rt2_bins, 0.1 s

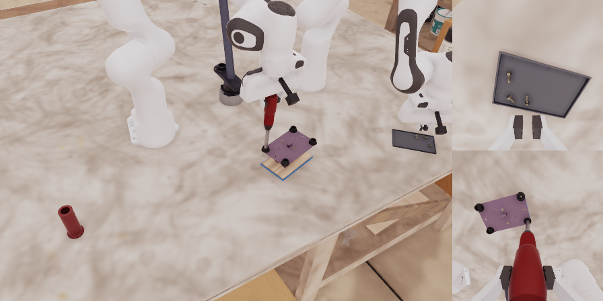R 386 -86 1035, 0 -1 -100, 0 -100 1, 37. L 554 480 821, 0 0 -100, -49 -87 0, 11. Camera 1107 -635 1705, -63 34 -70, 48 88 0

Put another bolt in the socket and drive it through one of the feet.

0 128 128 128 128 128 128 168 128 128 128 128 128 128 220
